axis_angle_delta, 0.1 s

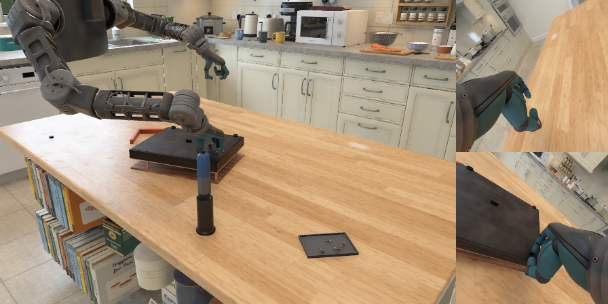R 634 -303 70, 2 3 -100, 37 93 4, 4, tips 17 33 106, 18 61 107, 7 43 70, -10 41 62. L 473 332 176, 0 0 -100, -98 -18 0, 16, tips 18 -25 106, 17 -68 107, 6 -43 74, -10 -40 66. Base. Camera 950 -1284 521, -24 89 -38, 97 25 -1

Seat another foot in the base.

right position: 0.0 0.0 0.0; gripper: 0.9; thumb: 0.0 -0.4 0.0; index: 0.0 0.4 0.0; middle: 0.0 0.0 0.0; ring: 0.0 0.0 -0.1
left position: 0.0 0.0 0.0; thumb: 0.0 -0.1 0.0; index: 0.0 0.1 0.0; middle: 0.0 0.0 0.0; ring: 0.0 0.0 0.0
base: 0.0 0.0 0.0
